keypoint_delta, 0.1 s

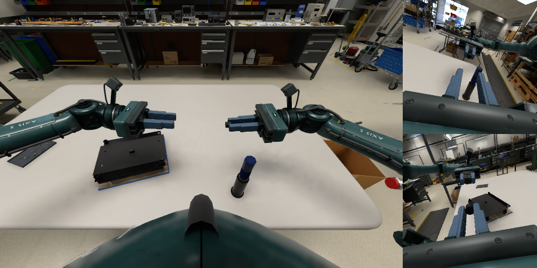R 87 260 297, -100 9 0, 0 0 100, 16. L -82 245 296, 100 8 0, 1 -12 -99, 28. Base. Head 0 45. Camera 1290, 0 71 71, 100 0 0

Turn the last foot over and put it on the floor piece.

R457495495500482516500482484 L526504497499488498501479498 B500500500 E501500
